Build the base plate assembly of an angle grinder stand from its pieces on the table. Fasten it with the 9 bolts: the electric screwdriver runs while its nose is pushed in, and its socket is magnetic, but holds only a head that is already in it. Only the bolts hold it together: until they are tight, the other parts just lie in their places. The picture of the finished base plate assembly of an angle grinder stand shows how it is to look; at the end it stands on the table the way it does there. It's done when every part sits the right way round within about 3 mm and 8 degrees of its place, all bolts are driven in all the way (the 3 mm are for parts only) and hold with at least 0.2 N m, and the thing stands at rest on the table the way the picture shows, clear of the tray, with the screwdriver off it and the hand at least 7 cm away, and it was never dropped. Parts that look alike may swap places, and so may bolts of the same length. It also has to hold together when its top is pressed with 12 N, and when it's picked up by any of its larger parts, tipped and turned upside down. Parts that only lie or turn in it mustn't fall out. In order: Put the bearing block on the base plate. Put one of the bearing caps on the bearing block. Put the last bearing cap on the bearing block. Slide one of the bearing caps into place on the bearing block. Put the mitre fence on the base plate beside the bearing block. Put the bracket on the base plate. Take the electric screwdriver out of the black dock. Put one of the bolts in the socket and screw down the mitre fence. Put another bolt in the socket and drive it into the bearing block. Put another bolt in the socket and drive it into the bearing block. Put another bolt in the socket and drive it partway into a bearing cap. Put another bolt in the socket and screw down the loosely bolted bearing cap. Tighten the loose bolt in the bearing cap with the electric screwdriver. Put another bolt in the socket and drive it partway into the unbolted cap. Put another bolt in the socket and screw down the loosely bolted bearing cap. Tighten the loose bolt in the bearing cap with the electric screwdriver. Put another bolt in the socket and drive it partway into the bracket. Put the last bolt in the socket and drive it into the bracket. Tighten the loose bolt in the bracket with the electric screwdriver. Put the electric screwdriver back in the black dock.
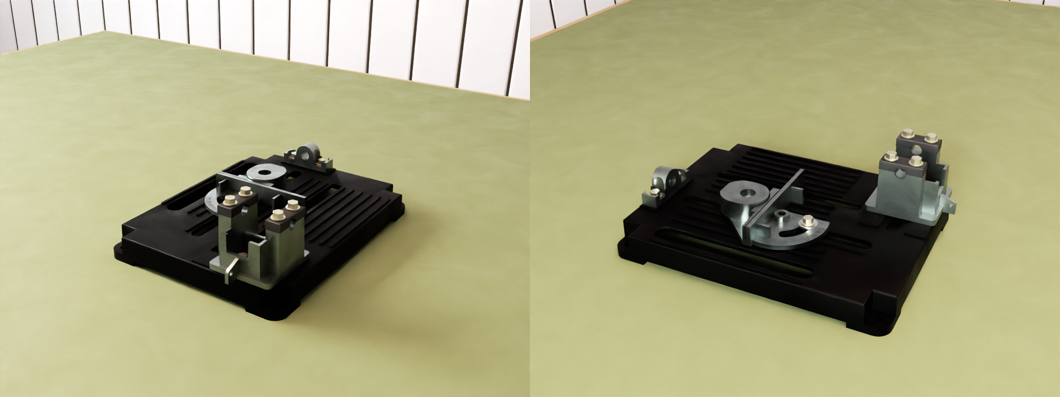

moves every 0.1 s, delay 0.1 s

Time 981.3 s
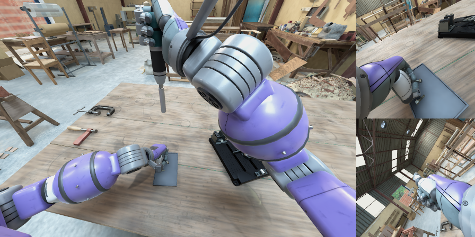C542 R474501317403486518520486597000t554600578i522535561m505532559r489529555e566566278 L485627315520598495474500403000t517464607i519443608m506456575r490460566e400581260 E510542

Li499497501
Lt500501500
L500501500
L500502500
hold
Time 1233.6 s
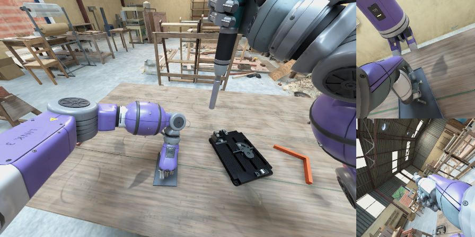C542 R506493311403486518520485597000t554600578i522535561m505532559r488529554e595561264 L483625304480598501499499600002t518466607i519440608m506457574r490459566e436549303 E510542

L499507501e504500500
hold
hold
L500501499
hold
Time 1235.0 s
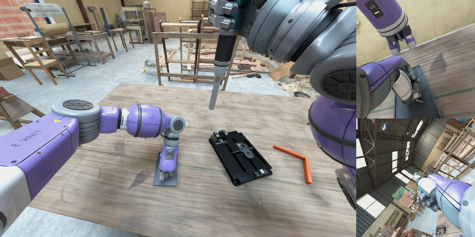C542 R506493311403486518520485597000t554600578i522535561m505532559r488529554e595561264 L483628305480598500499499600002t518466607i519440608m506457574r490459566e437551303 E510542

L500501500
L500501500
L500502500
hold
L500500500
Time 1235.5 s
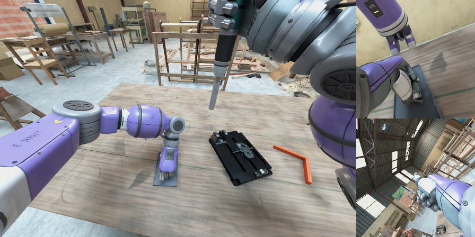C542 R506493311403486518520485597000t554600578i522535561m505532559r488529554e595561264 L483629305480598500499499600002t518466606i519440608m506457574r490459566e437551303 E510542

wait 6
Lt500499500i500501500
Lt500498499i500502499
Lt500495498i500504498m500500498r500500498
Lt501494497i501506497m500500497r500500497
Li501504498m500500497r500500497
Lt500498499m500500497r500500497
Lt500498499i500503499m500500497r500500497
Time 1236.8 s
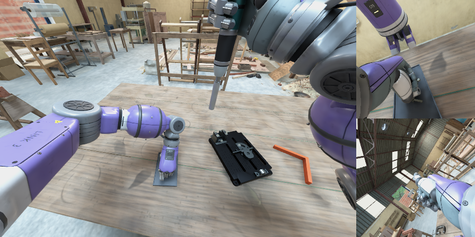C542 R506493311403486518520485597000t554600578i522535561m505532559r488529554e595561264 L483629305480598500499499600000t518461604i519445606m506457571r490459563e437551303 E510542

Lt500497499m500500497r500500497
Lt500496499i500504499m500500497r500500497
Lm500500497r500499497
Li501504498m500500497
Lt500495498i501505498m500500497r500499498
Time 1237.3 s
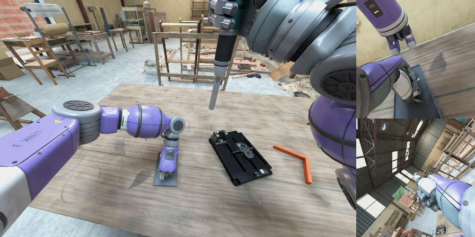C542 R506493311403486518520485597000t554600578i522535561m505532559r488529554e595561264 L483629305480598500499499600000t518460605i519445607m506457566r490459558e437551303 E510542

Lm500499498r500499498
hold
Lm500499499r500499499
Lm500499499
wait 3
L500498500t500496498
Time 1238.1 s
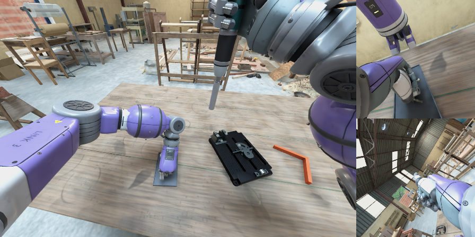C542 R506493311403486518520485597000t554600578i522535561m505532559r488529554e595561264 L483629305480598500499499600000t518460605i519445607m506455562r490457555e437551303 E510542

L499495500i500504498
L499492500t500497499
L500490500i501503498
L501488500
L501487499
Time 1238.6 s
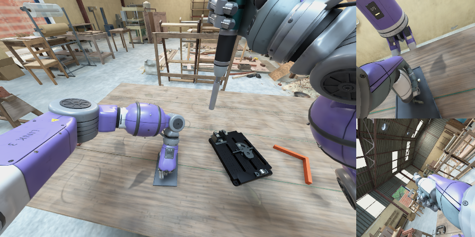C542 R506493311403486518520485597000t554600578i522535561m505532559r488529554e595561264 L483626305480598501499499600000t518460605i519445607m506455562r490457555e436550303 E510542

L500490500i500504498
hold
Lm500500501r500500501
hold
L500500499
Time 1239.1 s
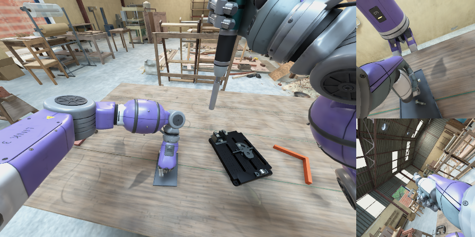C542 R506493311403486518520485597000t554600578i522535561m505532559r488529554e595561264 L483622305480598500499499600000t518460606i519445608m506455563r490457556e435548303 E510542

hold
hold
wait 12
Lt501497499
hold
hold
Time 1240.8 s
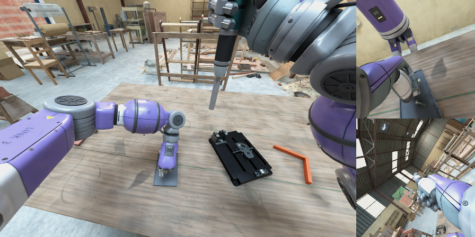C542 R506493311403486518520485597000t554600578i522535561m505532559r488529554e595561264 L483622305480598500499499600000t518460606i519446608m506455563r490457556e435548303 E510542

hold
hold
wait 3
Li501504497
hold
hold
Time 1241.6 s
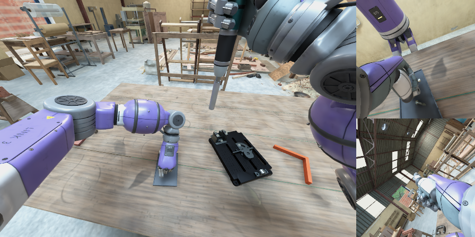C542 R506493311403486518520485597000t554600578i522535561m505532559r488529554e595561264 L483622305480598500499499600000t518460606i519446608m506455563r490457556e435548303 E510542

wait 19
Lt500497499
hold
hold
hold
R498500500
R490503503
R480507507
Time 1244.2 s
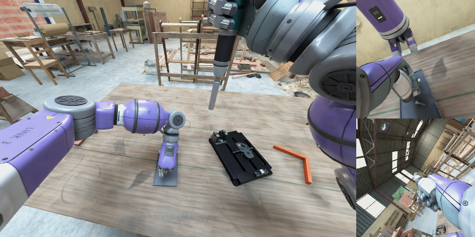C542 R505494312403486518520485597000t554600578i522535561m505532558r488529554e594561264 L483622305480598500499499600000t518460606i519446607m506455563r490457556e435548303 E510542

R468510511
R459511512501500500500
R455510509
R455509506e459508516
R463506502499500499500
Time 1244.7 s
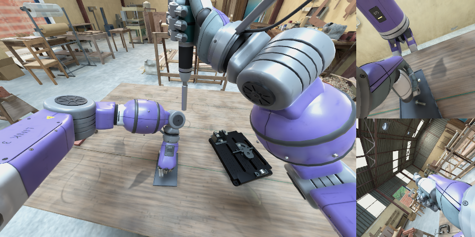C542 R486499317403485518520484597000t554600578i522535561m505532559r488529554e577567272 L483622305480598500499499600000t518460606i519446607m506455563r490457556e435548303 E510542

R474504500e481498509
R488502500e493496505
hold
R500499499
R500499499
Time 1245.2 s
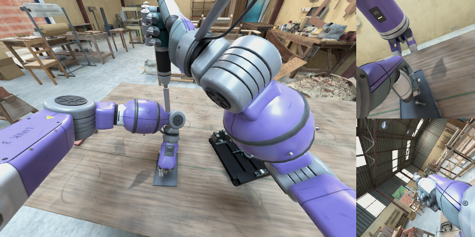C542 R477501317403486518520485597000t554600578i522535561m505532558r488529554e568567276 L483622305480598500499499600000t518460606i519446607m506455563r490457556e435548303 E510542

hold
hold
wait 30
L500500500499500501500
L500498498496497501500
L500496495493494501500
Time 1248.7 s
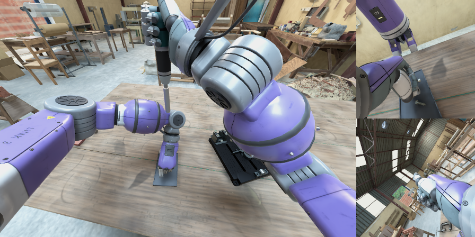C542 R477501317403486518520485597000t554600578i522535561m505532558r488529554e568567276 L483622304479598499498501600000t518460606i519446607m506455563r490457556e435548303 E510542

L499494494490491502500
L499492493488489502500
L499492492486488503500
L499493492486488503500e499505498
L499492493486487502500
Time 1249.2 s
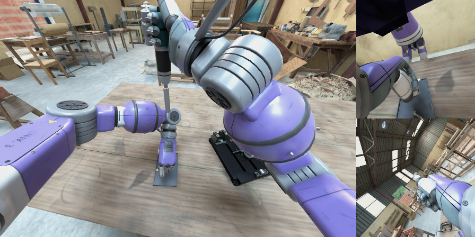C542 R477501317403486518520485597000t554600578i522535561m505532558r488529554e568567276 L482618300478594475479521596000t518460606i519446607m506455563r490457556e435551303 E510542

L498492493486487503500
L498492493487488503500
L499492493486488503500
L499492493486487502500
L499492493486488502500
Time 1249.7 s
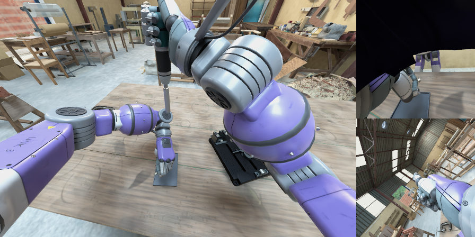C542 R477501317403486518520485597000t554600578i522535561m505532558r488529554e568567276 L482613295483583447457542580000t518460606i519446607m506455563r490457556e432555301 E510542

L499492493486488503500e492505496
L500492493486488503500
L499492494487487503500
L498492495486487503500
L497492495486487502500
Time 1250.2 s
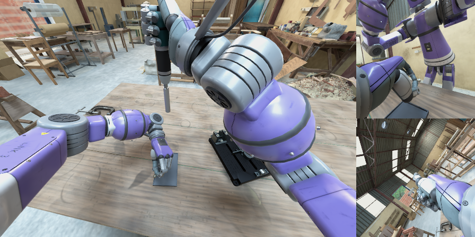C542 R477500317403486518520485597000t554600578i522535561m505532558r488529554e568567276 L482608290494566425438556555000t518460606i519446607m506455563r490457556e427558298 E510542

L498492495486488502500
L499491496486488502500e485513486
L499492496486488503500e483518482
L498492495486487503500e482518480
L499491496486487502500e482516480
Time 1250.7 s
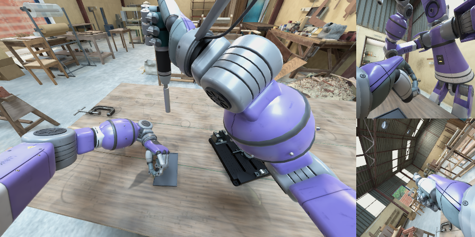C542 R477501317403486518520485597000t554600578i522535561m505532558r488529554e568567276 L482603288510545411426563523000t518460606i519446607m506455563r490457556e419564292 E510542

L500491497486487502500e483515479
L500492497486488503500e483515478
L500491497486488503500e483514477
L501491498486487502500e483513476
L501491499486487502500e484511475
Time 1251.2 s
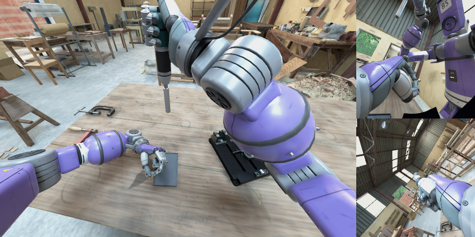C542 R477501317403486518520485597000t554600578i522535561m505532558r488529554e568567276 L483597286530522407421561489000t518460606i519446607m506455563r490457556e410572280 E510542

L501491500486488502500e485510476
L501490501486488502500e486510474
L501490501486487503500e487511471
L501490502486487503500e488510469
L501490503486487502500t500497498e490510470
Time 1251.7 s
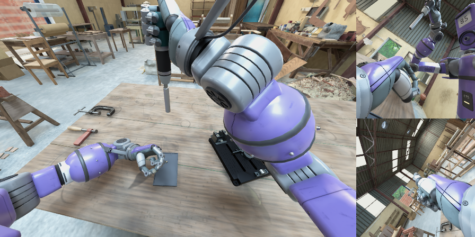C542 R477500317403486518520485597000t554600578i522535561m505532558r488529554e568567276 L484590287551501414425550456000t518460606i519446607m506455563r490457556e402578267 E510542

L502490504486487502500e491508472
L503490506486487502500e492507473
L503490508486488502500e494506475
L504490510486488502500e496505477
L506490513486487503500e498505479
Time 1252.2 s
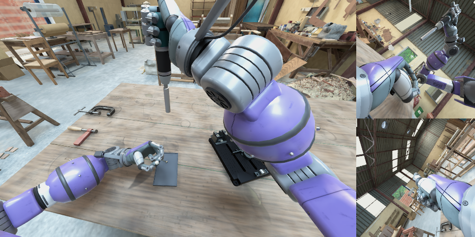C542 R477500317403486518520485597000t554600578i522535561m505532558r488529554e568567276 L486584291569483430437532430000t518460606i519446607m506455563r490457556e397582252 E510542

L507491517486487503500i501503498e501508481
L508493523487488502500e507511487
L509493528488489502500e511513494
L509495531491491502500e516514501
L508498531493494501500e519514507
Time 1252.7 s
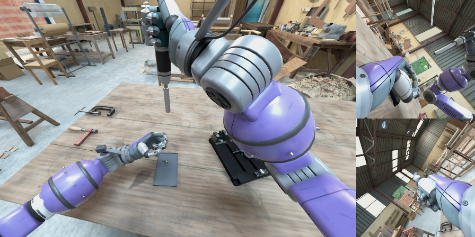C542 R477501317403486518520485597000t554600578i522535561m505532558r488529554e568567276 L491580304583473452453510412000t518460606i520446607m506455563r490457556e399587244 E510542

L508500529496496500500e520512510
L507501523498497501500e517510510
L504500512499499501500
hold
hold
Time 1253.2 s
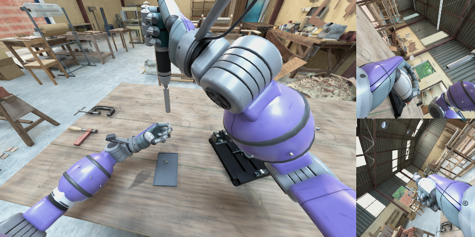C542 R477501317403486518520485597000t554600578i522535561m505532559r488529554e568567276 L494579315586471458457505410000t518460606i520446607m506455563r490457556e408592249 E510542

hold
hold
hold
Lt500496498
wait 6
Li500503499
hold
hold
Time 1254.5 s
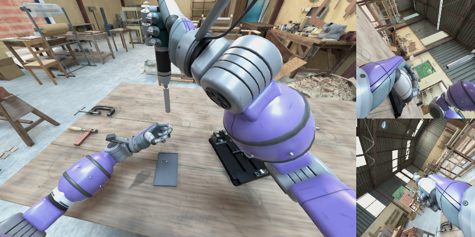C542 R477501317403486518520485597000t554600578i522535561m505532558r488529554e568567276 L494579315586471458457505410000t518460606i519446607m506455563r490457556e408592249 E510542

hold
hold
Lt501496498
hold
hold
hold
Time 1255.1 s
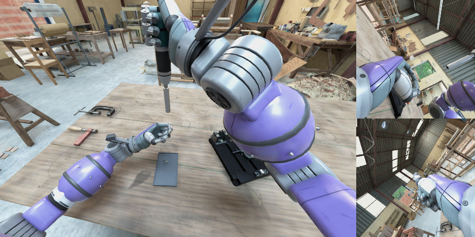C542 R477501317403486518520485597000t554600578i522535561m505532559r488529554e568567276 L494579315586471458457505410000t518460606i519446608m506455563r490457556e408592249 E510542

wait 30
L500498500500501500500
L500495500500504500500
L500491500500509500500e503498512
L500486501500513501500e507498517
L500483501500515501500e509497522
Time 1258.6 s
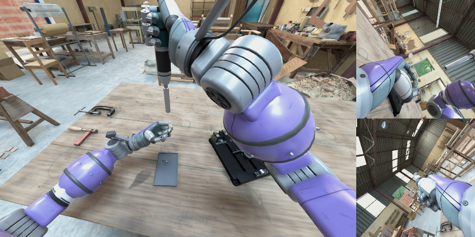C542 R477501317403486518520485597000t554600578i522535561m505532558r488529554e568567276 L494577315583471452451505413000t518460606i519446608m506455563r490457556e408592251 E510542

L501482501500516501500
L502481500500516502500
L501481500501516502500
L501482500501516501500
L501484500500514501500
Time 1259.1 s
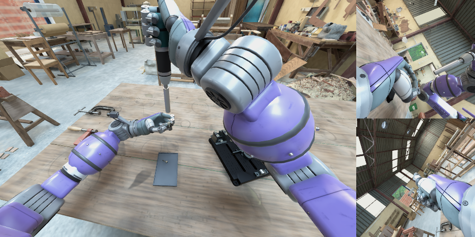C542 R477501317403486518520485597000t554600578i522535561m505532559r488529554e568567276 L494568314566473430428503430000t518460606i519446608m506455563r490457556e412588265 E510542

L500486499500511501500
L500489499500507500500
L500491500500504500500
L501491500
L501492500
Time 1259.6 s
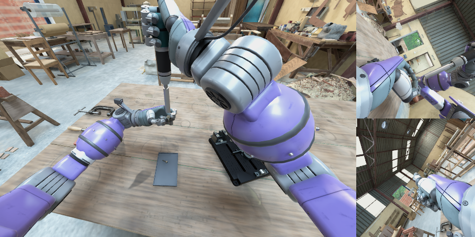C542 R477501317403486518520485597000t554600578i522535561m505532559r488529554e568567276 L494561314553474419417503444000t518460606i519446608m506455563r490457556e415584273 E510542

L500495500
hold
hold
hold
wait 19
Lt501496498
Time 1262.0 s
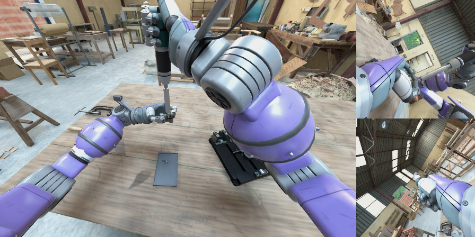C542 R477501317403486518520485597000t554600578i522535561m505532559r488529554e568567276 L494559314553474419417503445000t518460606i519446608m506455563r490457556e415583273 E510542

hold
hold
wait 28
L500500500499498499500
L500499500497493497500e502512486
L499498500495491496500
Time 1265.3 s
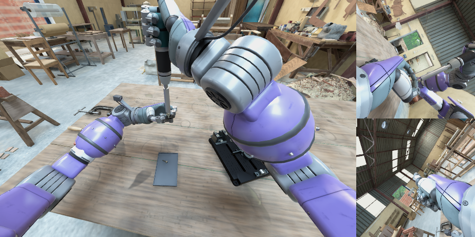C542 R477501317403486518520485597000t554600578i522535561m505532559r488529554e568567276 L494559314554473420417503444000t518460606i519446608m506455563r490457556e415584273 E510542

L499498499497493497500e501511486
L500498500499496499500
hold
L500499500500498500500
L500500500500498500500
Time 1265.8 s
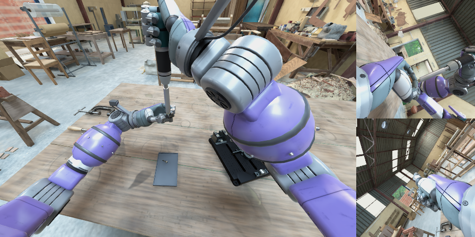C542 R477501317403486518520485597000t554600578i522535561m505532559r488529554e568567276 L494557314560468427424503435000t518460606i519446608m506455563r490457556e415588267 E510542

L500499500500498500500
L500499500500498500500
L500499500500498500500
L500499499
L500499499500499500500
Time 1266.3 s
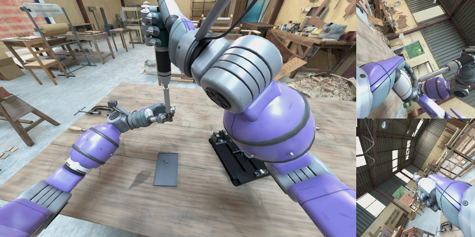C542 R477501317403486518520485597000t554600578i522535561m505532558r488529554e568567276 L494557314563468429426503432000t518460606i519446608m506455563r490457556e414589266 E510542

hold
L500500500
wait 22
Lt500498499i500502499
Lt500499500i500501500
Lt500501500i500499500
Lt500502500i500498500
Lt500503500i500497500
Lt500506500i500495500m500501503r500501502
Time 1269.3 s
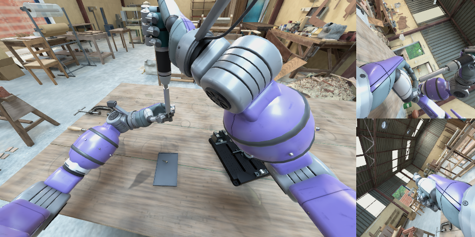C542 R477501317403486518520485597000t554600578i522536561m505532558r488529554e568567276 L494557314564468430427503432000t518461606i519445608m506455563r490457556e414589265 E510542

Li499495500m500501506r500501505
Lt499504500m500500506r500501505
Lm500500506r500501505
Lm500500502r500501505
Lm500500502r500501504
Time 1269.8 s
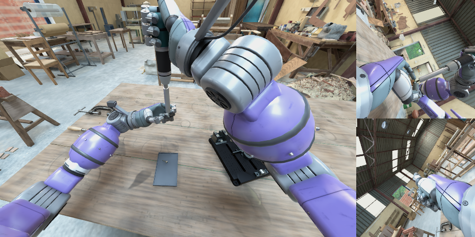C542 R477501317403486518520485597000t554600578i522536561m505532558r488529554e568567276 L494557314564468430427503432005t518467606i518439608m506456570r490459562e414589265 E510542

Lm500500502
hold
Lm500500502
hold
hold
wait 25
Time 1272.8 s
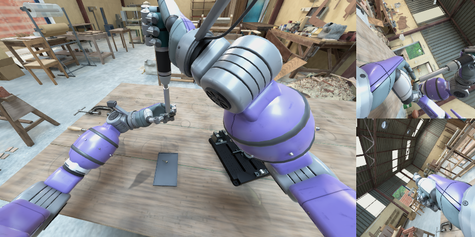C542 R477501317403486518520485597000t554600578i522536561m505532558r488529554e568567276 L494557314564468430427503432005t518468606i518438608m506456574r490460566e414589265 E510542

hold
hold
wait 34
R501500498
R506500493
R513500492499501499500e513498496
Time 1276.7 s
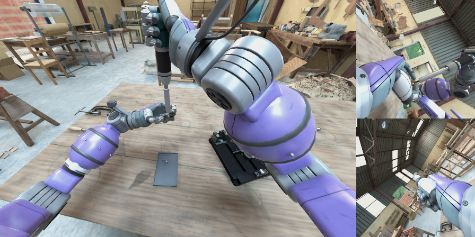C542 R477501317403486518520485597000t554600578i522536561m505532558r488529554e568567276 L494557314564468430427503432005t518468606i518438608m506456574r490460566e414589265 E510542

R520500500496501497500
R525501511493501495500
R532505522489501493500e536478495 L500501500
R538509526487500492500
R544513525487499493500
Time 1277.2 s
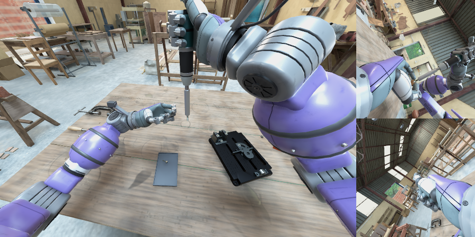C542 R490503321402495521521496598000t554600578i522536561m505532558r488529554e580563274 L494557314564468430427503432005t518468606i518438608m506456574r490460566e414589265 E510542

R545518519488497494500 L501500500
R545522512489495495500e540490471 L503500500503500503500
R545525505491494497500 L505500500506500505500
R545526499494493499500 L506500500507500507500
R544527494496493500500 L507500500507500507500
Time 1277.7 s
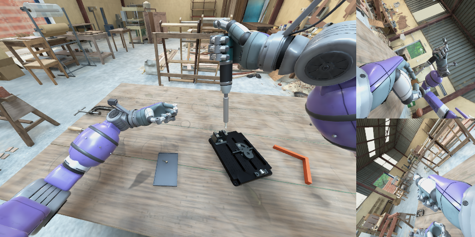C542 R515515328401506513514514598000t554600578i522536561m505532558r488529554e600557260 L496558314565475428427503432005t518468606i518438608m506456574r490460566e413588267 E510542

R543527489498493502500 L507500500508500507500
R542528485500494503500 L507500500509500508500
R541529483503495504500 L507500500508500508500
R541530480504495504500 L507500499508500508500
R539529479505496504500 L507500499508500507500
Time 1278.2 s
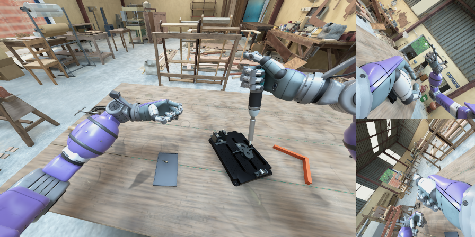C542 R538530320400500503503514599000t554600578i522536561m505532558r488529554e611564237 L500559314567495426426503433005t518468606i518438608m506456574r490460566e412583271 E510542

R538528478507497505500 L507501500508500507500
R538528477508498505500 L507501500508500507500
R538528477509499505500 L507500499508500508500
R538527476510500504500 L507500499508500508500
R536526476511501504500 L507500500508499507500
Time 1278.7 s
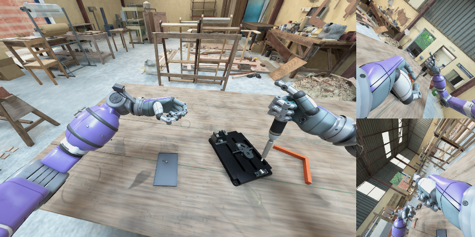C542 R559545308400491500500500600000t554600578i522536561m505532558r488529554e607578217 L504560314566516427426503433005t518468606i518438608m506456574r490460566e411579276 E510542

R529523479509501503500 L507500499508500507500
R521521484507501502500 L507501499508500508500
R513519490504500502500 L507501500509500508500
R506518494502499501500 L508501500509500507500
R501516497 L508501500508500507500
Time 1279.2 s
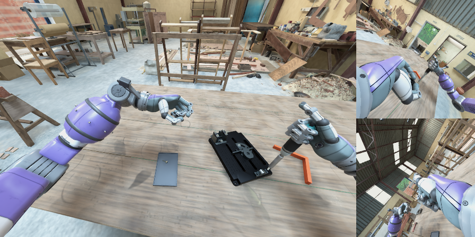C542 R572556300401485502503487599000t554600578i522536561m505532558r488529554e598588207 L507561314563536431425503433005t518468606i518438608m506456574r490460566e411574280 E510542

R499514499 L508500499508500508500
L508500499508500508500
R500502500 L507501500508500507500
L506501499507500506500
L505500499505499504500
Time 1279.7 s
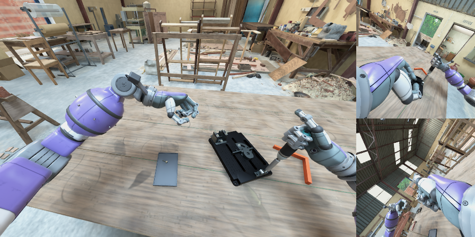C542 R572561299401485501503487599000t554600578i522536561m505532558r488529554e596590207 L511562314557554438425503434005t518468606i518438608m506456574r490460566e413570285 E510542

hold
L500499500501500501500
hold
L500500500
hold
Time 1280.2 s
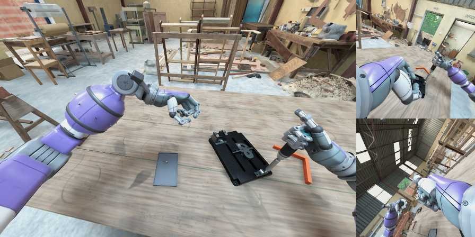C542 R572561299401485501503487599000t554600578i522536561m505532558r488529554e596590207 L512562314555558440425503434005t518468606i518438608m506456574r490460566e413568286 E510542

hold
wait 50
R499499500
R499499501
R499499502
R499500502
